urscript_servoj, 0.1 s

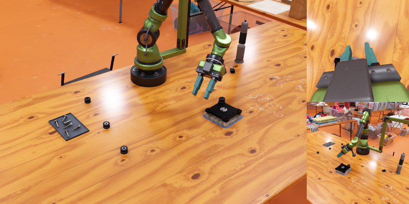R joints -41 22 -24 122 -66 58 111, 377 -25 113, 24 -65 -72, -94 -34 0, 38. Camera 1199 -852 815, -68 50 -54, 59 81 1
servoj([-0.7100, 0.3817, -0.4139, 2.1252, -1.1436, 1.0077, 1.9321])
rq_move(151)

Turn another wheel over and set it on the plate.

servoj([-0.6350, 0.3754, -0.4706, 2.1436, -1.1422, 0.9874, 1.9338])
rq_move(148)
